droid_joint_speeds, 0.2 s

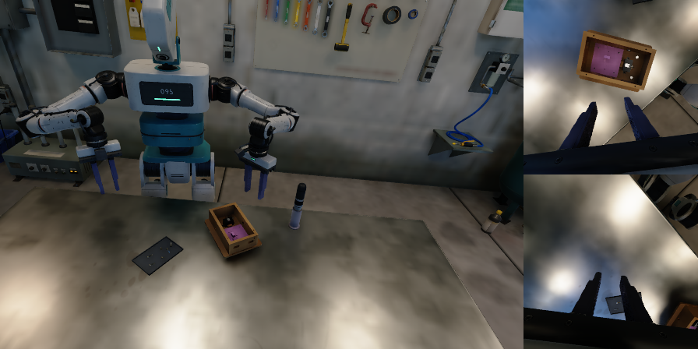R joints 63 48 -57 120 72 -100 39, 434 -186 178, 19 9 -98, -42 91 1, 37. L joints 72 55 -60 94 80 -105 -12, 485 331 194, 0 0 -100, -73 -68 0, 54. Torso joints 363. Base. Camera 1337 179 855, -81 17 -56, 14 99 9

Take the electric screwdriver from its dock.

[0.01, 0.00, 0.01, 0.01, 0.02, -0.02, 0.01, 0.71, 0.23, 0.41, 0.01, -0.15, 0.19, -0.09, 0.25, 0.58, -0.007, 0.000, 0.000, 0.00]
